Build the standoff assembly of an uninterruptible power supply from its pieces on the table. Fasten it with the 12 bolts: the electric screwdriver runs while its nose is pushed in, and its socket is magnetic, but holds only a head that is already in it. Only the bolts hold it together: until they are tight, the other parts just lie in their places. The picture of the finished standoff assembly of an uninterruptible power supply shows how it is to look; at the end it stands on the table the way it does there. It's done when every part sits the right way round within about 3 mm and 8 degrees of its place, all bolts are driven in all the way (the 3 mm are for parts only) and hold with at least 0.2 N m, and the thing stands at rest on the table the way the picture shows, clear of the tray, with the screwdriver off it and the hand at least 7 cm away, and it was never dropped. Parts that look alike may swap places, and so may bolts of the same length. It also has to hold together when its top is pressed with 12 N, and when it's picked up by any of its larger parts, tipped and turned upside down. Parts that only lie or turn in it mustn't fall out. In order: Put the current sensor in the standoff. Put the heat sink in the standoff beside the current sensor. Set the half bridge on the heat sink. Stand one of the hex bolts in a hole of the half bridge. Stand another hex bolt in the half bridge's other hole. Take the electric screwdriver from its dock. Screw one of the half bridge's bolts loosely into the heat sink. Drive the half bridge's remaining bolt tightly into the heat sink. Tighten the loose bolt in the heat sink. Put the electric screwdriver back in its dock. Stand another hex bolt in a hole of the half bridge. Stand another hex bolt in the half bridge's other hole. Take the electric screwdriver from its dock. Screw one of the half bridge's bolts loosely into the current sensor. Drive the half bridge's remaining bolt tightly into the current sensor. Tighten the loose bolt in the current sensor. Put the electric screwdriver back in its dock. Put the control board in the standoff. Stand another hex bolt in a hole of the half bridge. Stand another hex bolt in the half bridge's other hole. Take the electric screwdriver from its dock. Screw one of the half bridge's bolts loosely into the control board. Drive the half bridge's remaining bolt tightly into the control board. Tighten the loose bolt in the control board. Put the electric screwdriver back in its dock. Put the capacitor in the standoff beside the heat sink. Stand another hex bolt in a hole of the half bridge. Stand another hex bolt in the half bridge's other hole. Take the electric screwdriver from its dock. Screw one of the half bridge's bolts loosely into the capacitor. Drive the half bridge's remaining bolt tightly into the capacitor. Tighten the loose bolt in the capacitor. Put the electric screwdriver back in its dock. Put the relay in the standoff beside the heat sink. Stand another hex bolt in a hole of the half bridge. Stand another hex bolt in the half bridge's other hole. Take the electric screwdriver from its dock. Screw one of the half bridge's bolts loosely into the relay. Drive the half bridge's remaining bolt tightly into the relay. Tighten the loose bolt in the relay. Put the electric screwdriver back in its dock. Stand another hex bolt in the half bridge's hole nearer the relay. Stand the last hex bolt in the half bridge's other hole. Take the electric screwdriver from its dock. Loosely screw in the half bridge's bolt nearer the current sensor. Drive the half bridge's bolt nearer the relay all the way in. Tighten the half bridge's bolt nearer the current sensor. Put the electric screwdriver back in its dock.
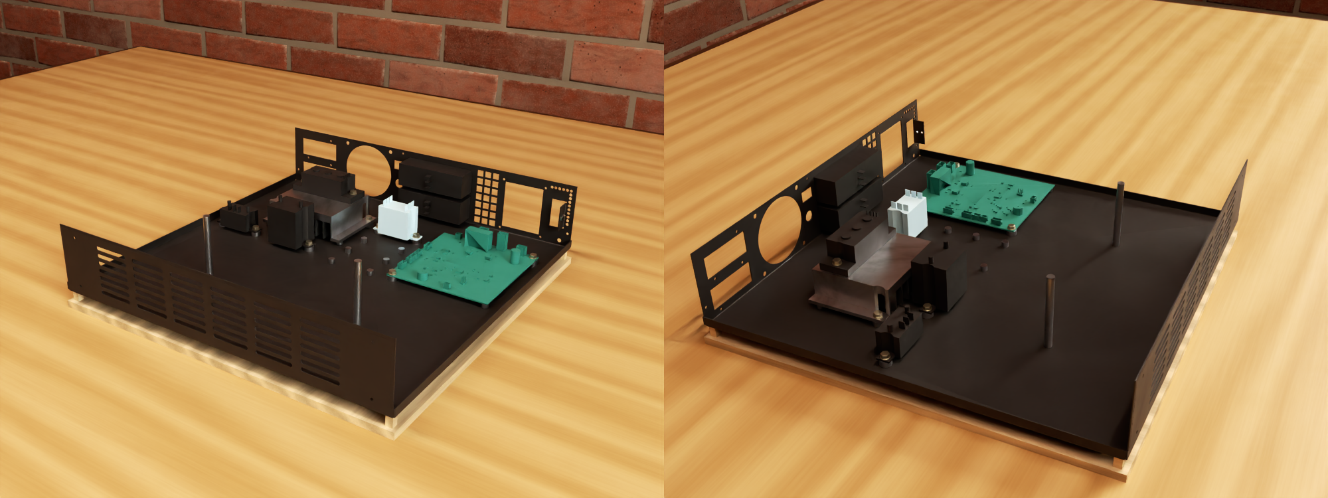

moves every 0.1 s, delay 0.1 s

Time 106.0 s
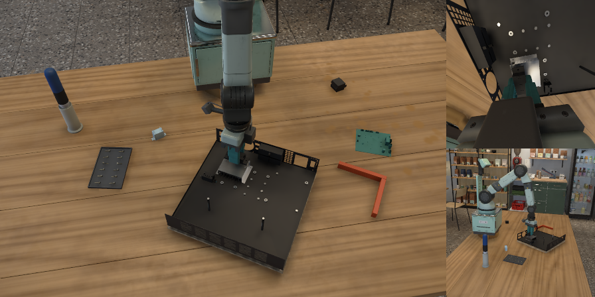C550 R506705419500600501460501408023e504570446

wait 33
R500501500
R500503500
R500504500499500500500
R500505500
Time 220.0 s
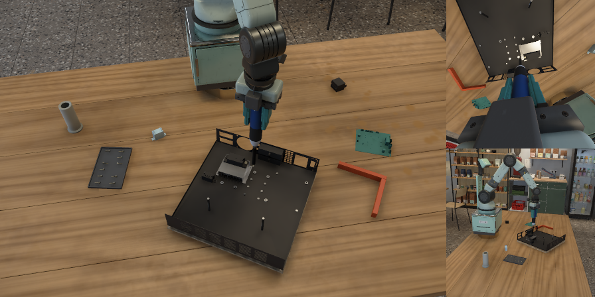C550 R518669416500600501408499539032e497550466

hold
hold
hold
hold
hold
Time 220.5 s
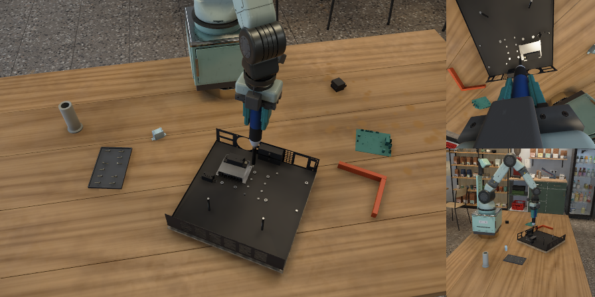C550 R518669416500600501408499539032e497550466

hold
R500499500500501500500
hold
hold
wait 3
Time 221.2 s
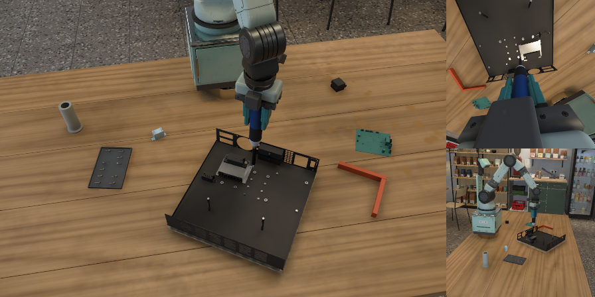C550 R518669416500600501408499540032e497550466

hold
hold
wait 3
R500500501
R499502501
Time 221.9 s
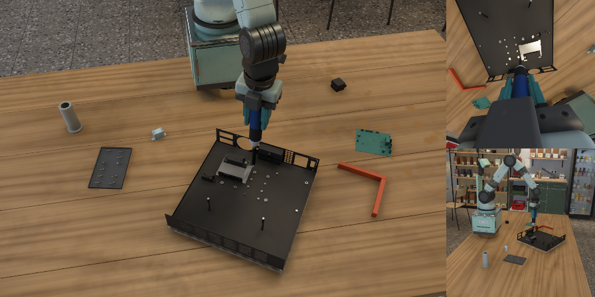C550 R518669416500600501408499540032e497550466

R498503502
R498503502
R498503502
R498503502
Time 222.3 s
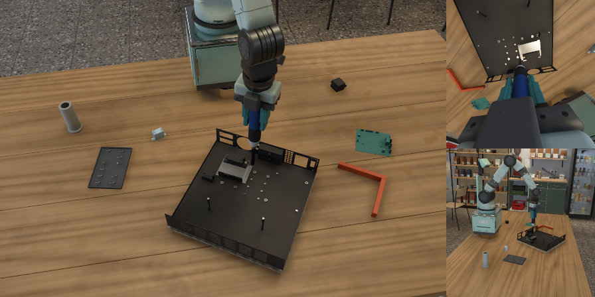C550 R517671417500600501408499540032e497550466

R498502502
R498502502
hold
R499500500
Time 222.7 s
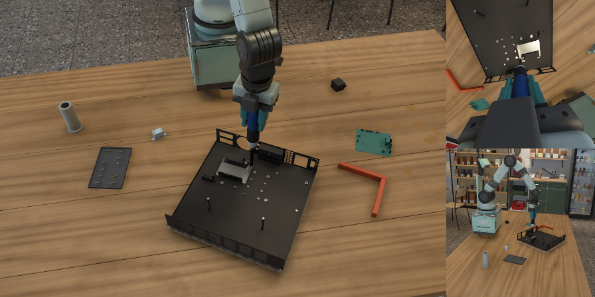C550 R516672418500600501408499540032e497551465

R500500500
R500501500
R500502500
hold
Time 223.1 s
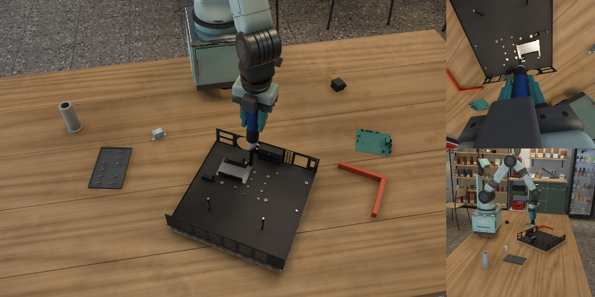C550 R516673418500600501408499540032e497551465

R500499500
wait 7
R500498500
R500497500
hold
hold
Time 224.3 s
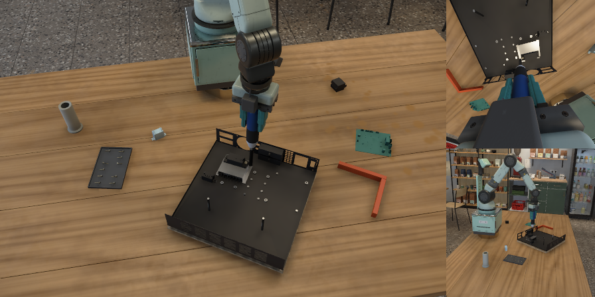C550 R516672418500600501408499540032e497551465

R499499500
hold
R500500500
R501501500
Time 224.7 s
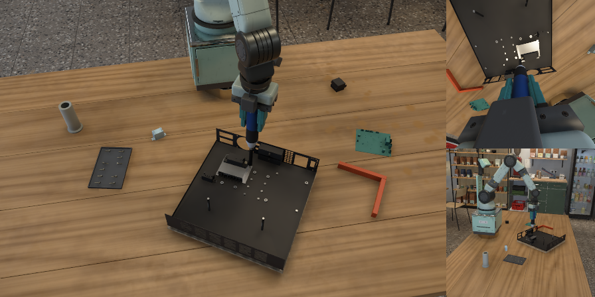C550 R516672418500600501408499540032e497551465

R500502500
R500502500
R500499500
hold
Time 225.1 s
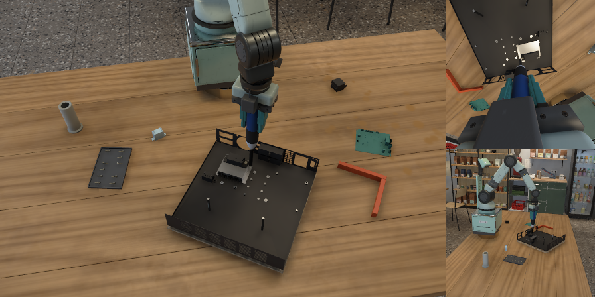C550 R516673418500600501408499540032e497551465

hold
hold
hold
hold
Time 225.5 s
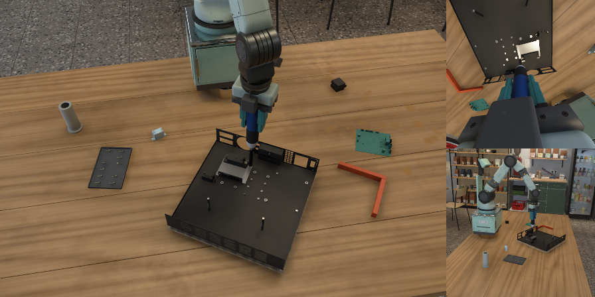C550 R516673418500600501408499540032e497551465

hold
hold
R500498500
R500497500
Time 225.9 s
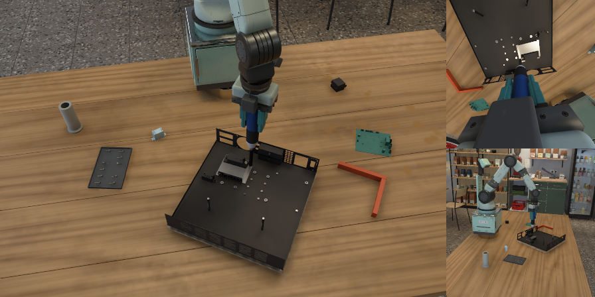C550 R516673418500600501408499540032e497551465

R500497501
R499498501
hold
R500500500
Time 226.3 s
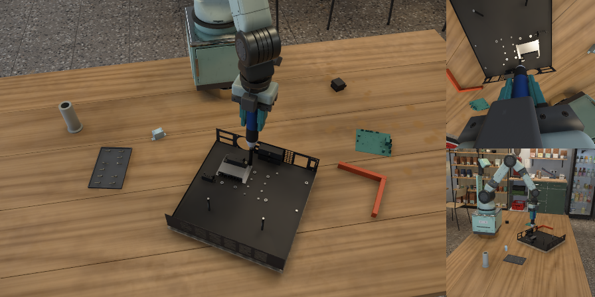C550 R516672418500600501408499540032e497550466

hold
R500501500
hold
R500501500
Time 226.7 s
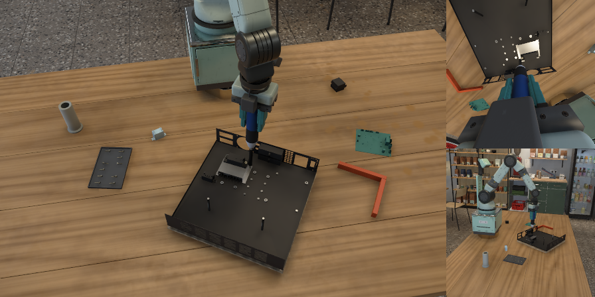C550 R516673418500600501408499540032e497551465

R500499500
hold
hold
hold
hold
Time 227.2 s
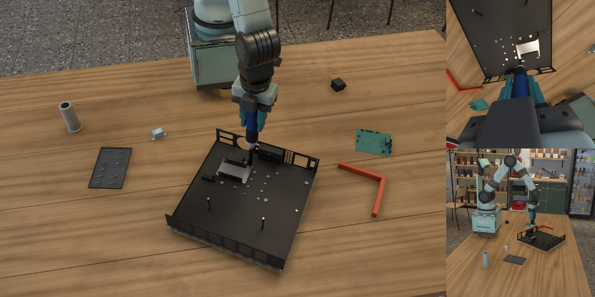C550 R516673418500600501408499540032e497551465

hold
hold
hold
R500498500
R500497500
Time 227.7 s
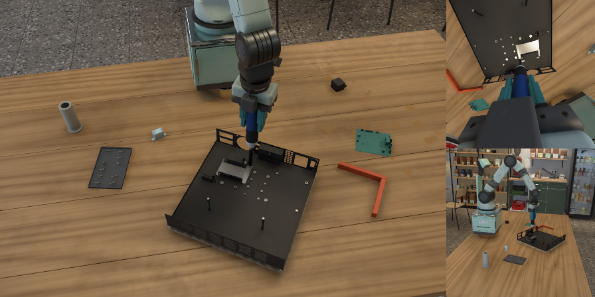C550 R516673418500600501408499540032e497551465

R500497499
R499498498
hold
R500500500
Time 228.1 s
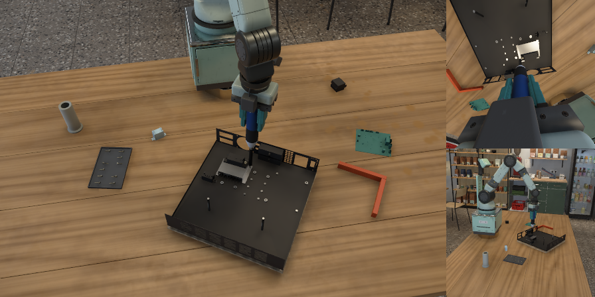C550 R516672417500600501408499540032e497551466

R500501500
R500501500
R500501500
R500502500
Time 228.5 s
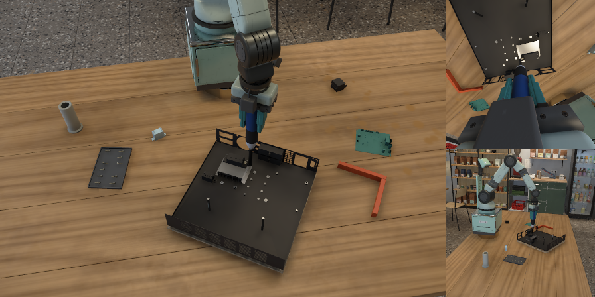C550 R516673417500600501408499540032e497551465

R500499500
hold
hold
hold
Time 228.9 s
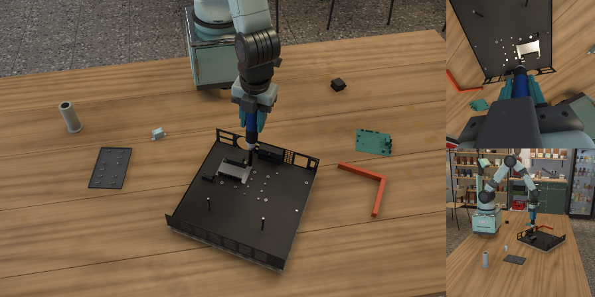C550 R516673417500600501408499540032e497551465

hold
hold
hold
hold
